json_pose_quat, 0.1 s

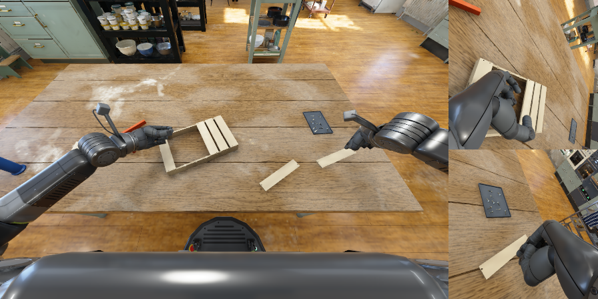R 397 -448 875, 1 0 -100, 77 -64 0, 0, tips 21 44 80, 18 48 125, 6 44 74, -10 41 66, -22 39 59. L 454 184 906, 32 -93 -19, -70 -37 61, 30, tips 15 -16 107, 16 -78 107, 6 -44 74, -10 -40 66, -22 -39 60. Base. Head 0 53. Camera 101 0 1327, 53 0 -84, 0 -100 0
{"right": {"position": [0.397, -0.448, 0.875], "rotation": [0.001, 0.905, 0.425, 0.003], "gripper": 0.000, "thumb": [0.021, 0.044, 0.080], "index": [0.018, 0.048, 0.125], "middle": [0.006, 0.044, 0.074], "ring": [-0.010, 0.041, 0.066], "little": [-0.022, 0.039, 0.059]}, "left": {"position": [0.454, 0.184, 0.906], "rotation": [0.520, 0.741, -0.215, 0.366], "gripper": 0.030, "thumb": [0.015, -0.016, 0.107], "index": [0.016, -0.078, 0.107], "middle": [0.006, -0.044, 0.074], "ring": [-0.010, -0.040, 0.066], "little": [-0.022, -0.039, 0.060]}, "base": [0.000, 0.000, 0.000], "head": [0.001, 0.931]}

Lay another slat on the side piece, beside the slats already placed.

{"right": {"position": [0.397, -0.449, 0.874], "rotation": [0.001, 0.905, 0.425, 0.002], "index": [0.017, 0.049, 0.125], "ring": [-0.010, 0.040, 0.065]}, "left": {"position": [0.445, 0.234, 0.887], "rotation": [0.473, 0.790, -0.192, 0.339], "gripper": 0.031}}
